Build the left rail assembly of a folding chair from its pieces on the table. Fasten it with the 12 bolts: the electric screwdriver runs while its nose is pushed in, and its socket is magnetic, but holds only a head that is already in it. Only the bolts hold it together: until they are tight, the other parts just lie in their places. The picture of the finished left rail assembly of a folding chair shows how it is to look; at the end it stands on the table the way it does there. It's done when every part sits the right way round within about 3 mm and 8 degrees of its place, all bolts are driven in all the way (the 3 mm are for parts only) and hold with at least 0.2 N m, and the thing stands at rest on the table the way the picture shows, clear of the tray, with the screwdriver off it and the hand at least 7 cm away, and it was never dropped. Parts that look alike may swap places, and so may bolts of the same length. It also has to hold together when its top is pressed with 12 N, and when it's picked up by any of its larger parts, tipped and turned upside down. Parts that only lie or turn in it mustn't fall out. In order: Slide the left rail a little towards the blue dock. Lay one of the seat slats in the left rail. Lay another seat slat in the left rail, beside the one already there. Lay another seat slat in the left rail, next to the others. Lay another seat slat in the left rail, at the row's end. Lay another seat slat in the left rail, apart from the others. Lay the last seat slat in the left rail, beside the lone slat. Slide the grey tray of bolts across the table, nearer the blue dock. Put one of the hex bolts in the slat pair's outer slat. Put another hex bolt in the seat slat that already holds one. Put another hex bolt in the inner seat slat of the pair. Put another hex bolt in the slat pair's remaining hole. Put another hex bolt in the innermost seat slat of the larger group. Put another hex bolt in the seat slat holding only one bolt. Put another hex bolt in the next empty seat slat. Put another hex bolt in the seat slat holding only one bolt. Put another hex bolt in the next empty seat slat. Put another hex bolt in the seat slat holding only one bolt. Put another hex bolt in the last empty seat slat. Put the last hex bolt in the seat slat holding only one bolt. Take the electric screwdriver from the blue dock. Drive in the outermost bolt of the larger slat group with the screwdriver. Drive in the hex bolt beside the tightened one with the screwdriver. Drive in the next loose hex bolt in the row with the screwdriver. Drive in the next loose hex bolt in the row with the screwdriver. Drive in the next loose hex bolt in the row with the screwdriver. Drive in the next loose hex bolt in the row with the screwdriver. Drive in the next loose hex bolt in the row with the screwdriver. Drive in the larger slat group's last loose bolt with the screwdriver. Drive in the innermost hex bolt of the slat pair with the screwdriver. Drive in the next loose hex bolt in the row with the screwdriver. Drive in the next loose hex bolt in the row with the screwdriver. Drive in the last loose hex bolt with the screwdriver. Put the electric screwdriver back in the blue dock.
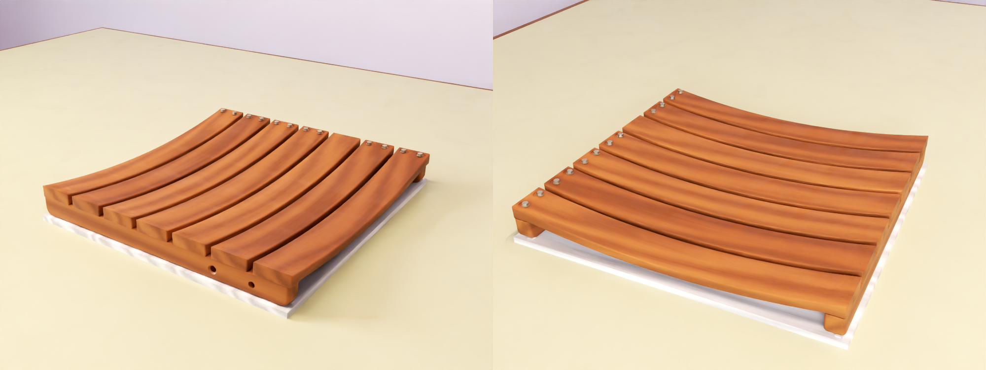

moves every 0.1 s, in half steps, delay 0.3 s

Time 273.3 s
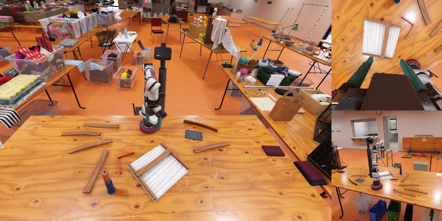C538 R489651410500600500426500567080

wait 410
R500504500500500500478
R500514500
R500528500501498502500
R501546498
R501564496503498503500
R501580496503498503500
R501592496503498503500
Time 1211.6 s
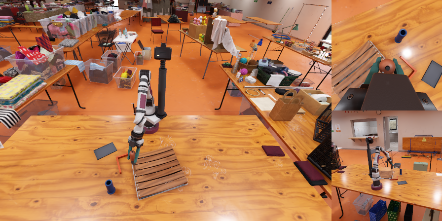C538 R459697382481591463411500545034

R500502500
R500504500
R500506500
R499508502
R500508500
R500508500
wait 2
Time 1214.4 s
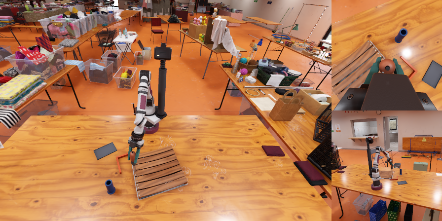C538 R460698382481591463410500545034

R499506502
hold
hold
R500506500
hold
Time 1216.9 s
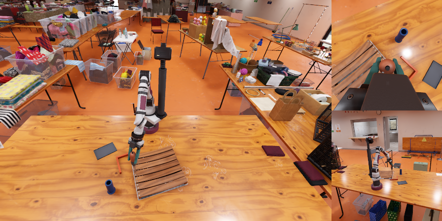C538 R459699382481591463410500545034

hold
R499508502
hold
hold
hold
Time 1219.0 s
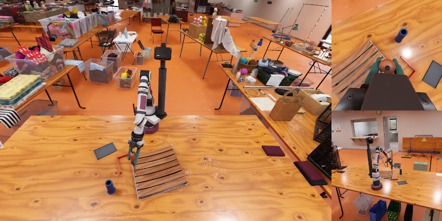C538 R459698382481591463411500545034

hold
R502492501
R504492501
R504492501
R502494501
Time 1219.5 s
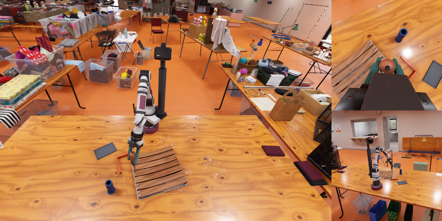C538 R459698382482591463411501545034

R500494500
hold
hold
hold
hold
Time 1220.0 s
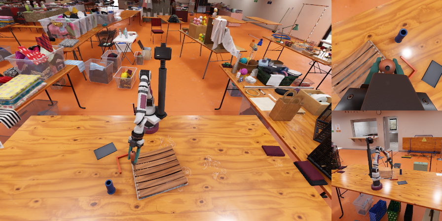C538 R460697382481591463411500545034

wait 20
R499496502
R498494506
R493492515
R487492528
R485494541
R485498548
R485500548
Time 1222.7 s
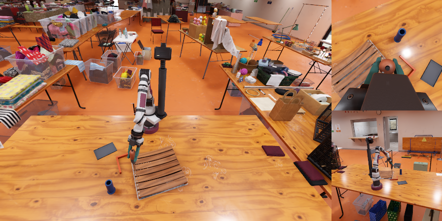C538 R459696384481591463410500545034

R484500545
R487498536
R494498521
R499500510
hold
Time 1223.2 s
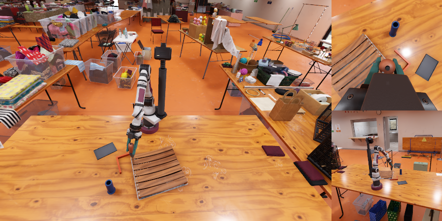C538 R455695396481591462410500544034

hold
R500498500
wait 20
R500500500
R500502500
R499504502
R499506502
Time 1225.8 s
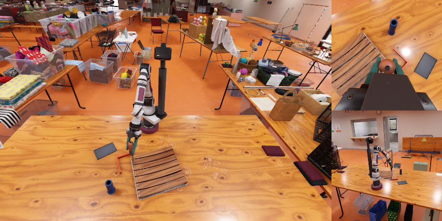C538 R454696398481591463411500545034

R499510502
R500510500
R500506500
hold
hold
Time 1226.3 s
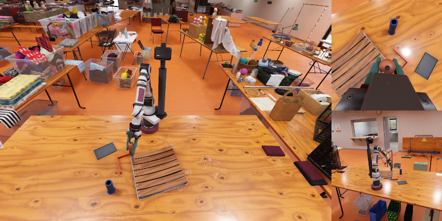C538 R454697398481591462411500545034

R499502502
R499498502
R499498502
hold
hold
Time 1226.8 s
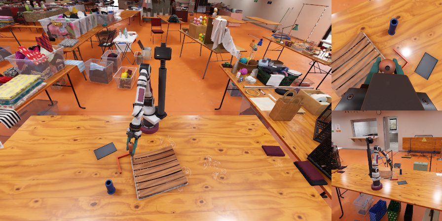C538 R454697398481591462411500545034

hold
hold
hold
R500502500
R500506500
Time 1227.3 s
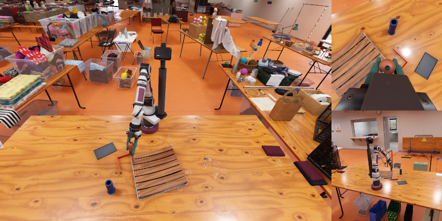C538 R454697398481591462411500545034

R500510500
R500510500
hold
hold
hold
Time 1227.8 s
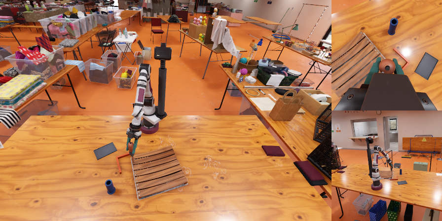C538 R454697398481591462411500545034

hold
hold
hold
R500506500
R500508500
